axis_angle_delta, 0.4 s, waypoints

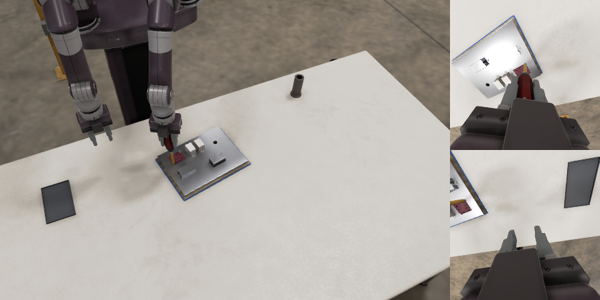R 392 -252 182, 0 1 -100, 0 -100 -1, 40. L 477 -50 158, -1 2 -100, -51 -86 -2, 30. Base. Camera 1300 -242 1193, -55 27 -79, 42 91 2

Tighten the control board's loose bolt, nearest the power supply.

right position: 0.0 0.0 0.0
left position: 0.0 0.2 0.0; rotation: -0.91 -0.40 0.08 0.3; gripper: 2.0
base: 0.0 0.0 0.0
